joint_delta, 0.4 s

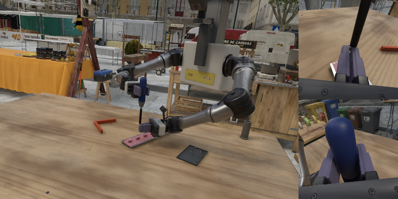R joints 66 30 -74 91 -31 17 -79, 598 33 269, 27 96 1, 96 -27 0, 31. L joints 73 26 -119 98 -42 -62 -53, 590 35 89, 90 -43 -1, -43 -90 0, 3. Torso joints 288. Base. Camera 1240 689 501, -69 -66 -28, -71 70 9

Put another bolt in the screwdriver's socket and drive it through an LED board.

R516504492506501495514469 L500500501499496498501503 B500500500
